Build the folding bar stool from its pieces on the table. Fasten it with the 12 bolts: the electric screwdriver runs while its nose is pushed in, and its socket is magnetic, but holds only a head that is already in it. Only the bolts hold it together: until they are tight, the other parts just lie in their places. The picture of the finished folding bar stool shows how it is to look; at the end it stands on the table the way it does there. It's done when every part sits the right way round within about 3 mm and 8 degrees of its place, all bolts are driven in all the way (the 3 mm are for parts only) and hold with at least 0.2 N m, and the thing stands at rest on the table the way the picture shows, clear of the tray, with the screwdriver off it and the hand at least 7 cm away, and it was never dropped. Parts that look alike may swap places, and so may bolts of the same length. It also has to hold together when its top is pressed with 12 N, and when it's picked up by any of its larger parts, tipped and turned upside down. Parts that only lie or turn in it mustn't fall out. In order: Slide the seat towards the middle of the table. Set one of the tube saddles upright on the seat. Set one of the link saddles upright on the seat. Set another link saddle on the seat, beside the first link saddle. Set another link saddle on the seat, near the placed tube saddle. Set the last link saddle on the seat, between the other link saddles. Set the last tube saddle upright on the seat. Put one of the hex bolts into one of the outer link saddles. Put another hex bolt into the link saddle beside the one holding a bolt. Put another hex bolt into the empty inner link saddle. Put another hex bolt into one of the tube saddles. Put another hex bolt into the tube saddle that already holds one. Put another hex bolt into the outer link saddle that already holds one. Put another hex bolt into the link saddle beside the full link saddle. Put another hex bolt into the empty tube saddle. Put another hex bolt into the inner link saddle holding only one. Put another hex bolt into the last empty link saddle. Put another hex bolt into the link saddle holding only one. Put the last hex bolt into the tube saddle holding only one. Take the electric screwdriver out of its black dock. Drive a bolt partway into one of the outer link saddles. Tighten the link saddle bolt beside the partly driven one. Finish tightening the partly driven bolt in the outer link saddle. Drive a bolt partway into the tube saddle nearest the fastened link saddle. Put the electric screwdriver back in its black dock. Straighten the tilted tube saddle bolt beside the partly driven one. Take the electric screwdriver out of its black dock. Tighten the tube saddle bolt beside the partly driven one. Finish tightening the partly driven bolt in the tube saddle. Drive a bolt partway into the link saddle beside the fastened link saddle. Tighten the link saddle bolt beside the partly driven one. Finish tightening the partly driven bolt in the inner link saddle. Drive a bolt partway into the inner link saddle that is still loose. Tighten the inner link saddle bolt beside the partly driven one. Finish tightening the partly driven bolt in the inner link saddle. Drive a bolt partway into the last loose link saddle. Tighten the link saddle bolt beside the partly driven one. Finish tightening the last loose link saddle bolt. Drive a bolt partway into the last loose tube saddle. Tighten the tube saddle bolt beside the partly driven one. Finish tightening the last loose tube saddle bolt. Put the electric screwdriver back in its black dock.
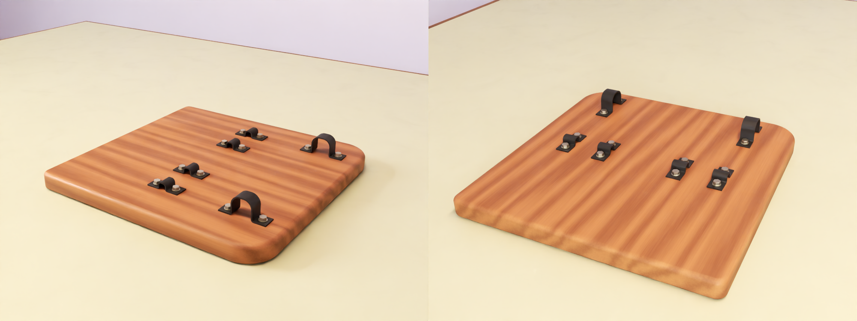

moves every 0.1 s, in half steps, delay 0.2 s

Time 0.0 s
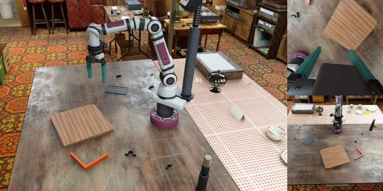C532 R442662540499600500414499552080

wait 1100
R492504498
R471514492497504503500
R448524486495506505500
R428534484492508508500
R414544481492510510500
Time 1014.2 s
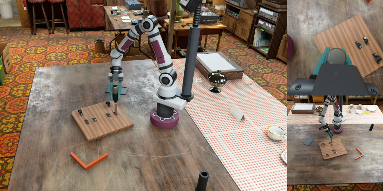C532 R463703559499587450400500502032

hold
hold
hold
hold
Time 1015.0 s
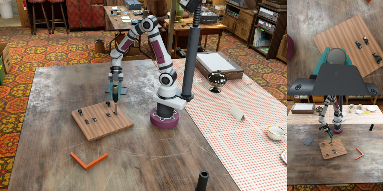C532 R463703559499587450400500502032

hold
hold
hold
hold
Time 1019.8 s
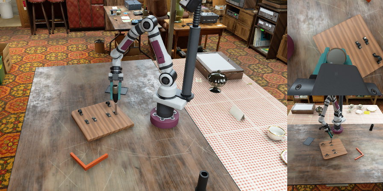C532 R463703559499587450400500502032

hold
hold
hold
hold
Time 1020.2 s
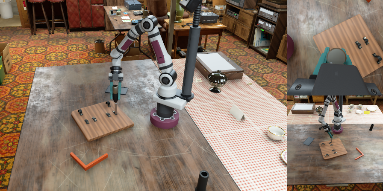C532 R463703559499587450400500502032

hold
hold
hold
hold
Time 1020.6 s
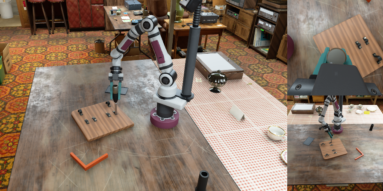C532 R463703559499587450400500502032

hold
hold
hold
hold
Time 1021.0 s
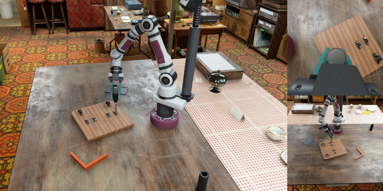C532 R463703559499587450400500502032

hold
hold
hold
hold
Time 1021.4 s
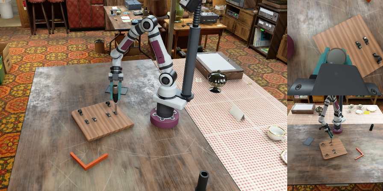C532 R463703559499587450400500502032

hold
hold
hold
hold
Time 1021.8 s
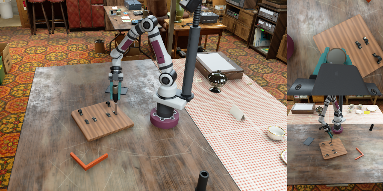C532 R463703559499587450400500502032

hold
R500502500
R500492500
R500482502
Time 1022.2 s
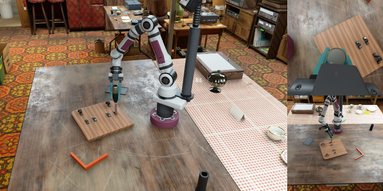C532 R463703559499587450400500502032

R492470507502504502500
R482460517502508502500
R468460532503514505500
R457468548503520507500
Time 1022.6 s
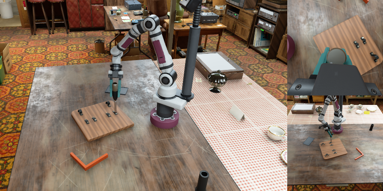C532 R462699560497587451400499504032

R452476559501528504500
R457486564500530502500
R469496557500528498500
R480504545499524496500
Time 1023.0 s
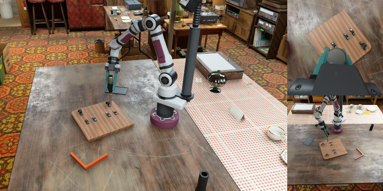C532 R453693570487587453402496519032

R489512530497518495500
R495514521497512495500
R498510510
hold
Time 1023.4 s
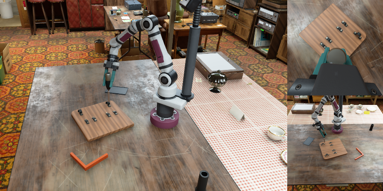C532 R449694579482587453406499534032

hold
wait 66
R500500500
R500508500
R502516498
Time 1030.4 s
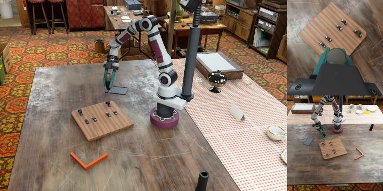C532 R449695579483587454406500535032

R502516498
R502514500
R500512500
R500510500
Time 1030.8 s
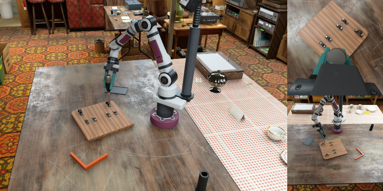C532 R449698579482587454406500535032

R500504500
hold
hold
hold
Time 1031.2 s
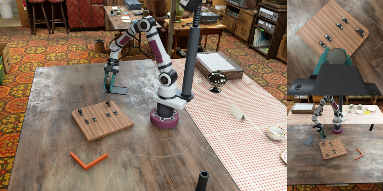C532 R449700579483587454406500535032

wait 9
R498498502
hold
hold
hold
hold
hold
hold
hold
R500504500
R500514500
R500514500
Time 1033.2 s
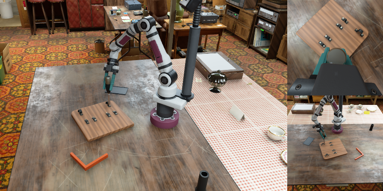C532 R449700579483587454406500535032

R502508500500502500500
hold
hold
hold
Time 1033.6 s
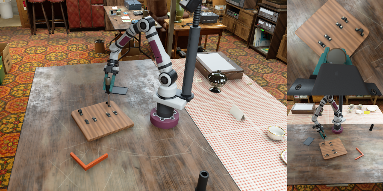C532 R449702579482587454407500536032

R500504500
hold
hold
hold
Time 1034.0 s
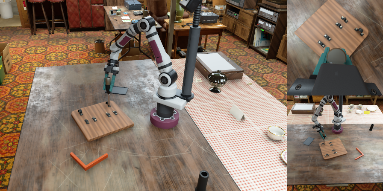C532 R449701580482587454407499536032

hold
hold
hold
hold
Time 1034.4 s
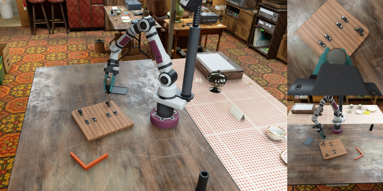C532 R449701579482587454407500536032

hold
hold
hold
hold
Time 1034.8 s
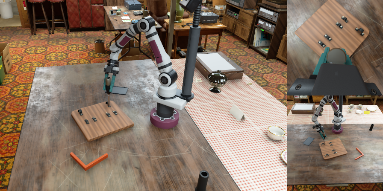C532 R449702579482587454407500536032

hold
hold
hold
hold
